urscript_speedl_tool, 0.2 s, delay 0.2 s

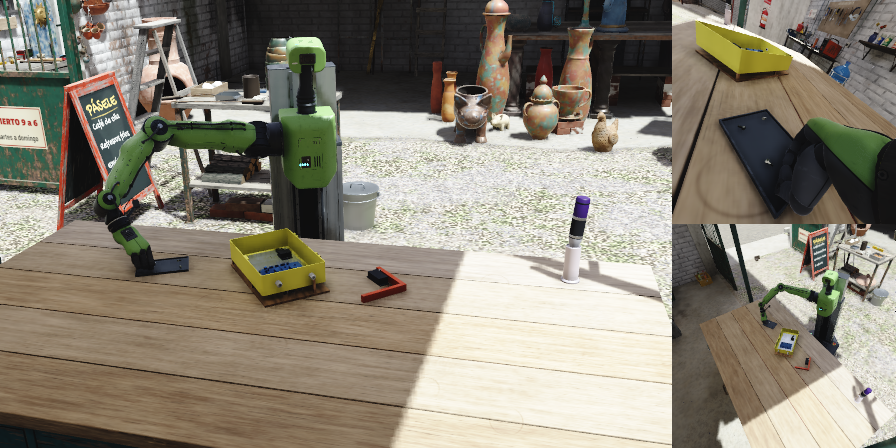R -570 835 1806, 13 99 10, 65 -1 -76, 0, tips 18 40 103, 19 54 105, 7 44 67, -10 40 60. Base. Camera 1590, -1 37 93, 100 3 0

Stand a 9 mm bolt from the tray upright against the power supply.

speedl(in_tool([0.000, 0.000, 0.000, 0.00, 0.00, 0.00]), a=5)
rq_move(255)
set_thumb([0.000, 0.005, -0.004])
set_index([0.000, -0.005, -0.001])
set_middle([0.000, 0.005, -0.007])
set_ring([0.000, 0.007, -0.012])
set_base([0.000, 0.000, 0.00])
